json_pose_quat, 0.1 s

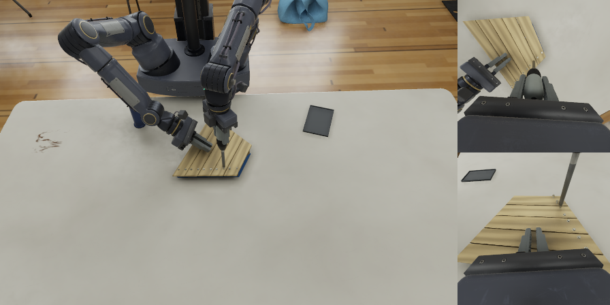R 473 68 48, 21 79 -57, 97 -25 0, 10. L 562 125 201, 0 0 -100, 82 58 0, 33. Base. Camera 1290 173 1011, -63 -2 -77, 1 100 -4
{"right": {"position": [0.473, 0.068, 0.048], "rotation": [0.283, -0.702, -0.541, -0.365], "gripper": 0.010}, "left": {"position": [0.562, 0.125, 0.201], "rotation": [0.000, -0.460, -0.888, 0.001], "gripper": 0.033}, "base": [0.000, 0.000, 0.000]}

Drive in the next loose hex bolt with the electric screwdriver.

{"right": {"position": [0.473, 0.068, 0.047]}, "left": {"position": [0.562, 0.126, 0.202], "rotation": [-0.001, -0.461, -0.888, 0.001], "gripper": 0.023}}
